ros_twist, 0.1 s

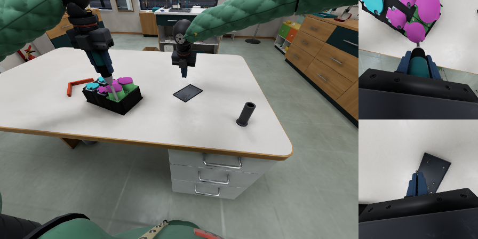R 799 62 92, 25 -2 -97, -7 -100 0, 2. L 567 334 215, 0 -1 -100, 2 -100 1, 36. Base. Camera 141 13 429, 69 8 -72, 12 -99 0

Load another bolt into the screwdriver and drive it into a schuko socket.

right_twist: {linear: {x: 0.062, y: 0.145, z: 0.121}, angular: {x: 0.13, y: -0.81, z: 1.18}}
right_gripper: {position: 0.003}
left_twist: {linear: {x: 0.000, y: 0.000, z: 0.000}, angular: {x: 0.00, y: 0.00, z: 0.00}}
left_gripper: {position: 0.030}
cmd_vel: {linear: {x: 0.000, y: 0.000}, angular: {z: 0.00}}
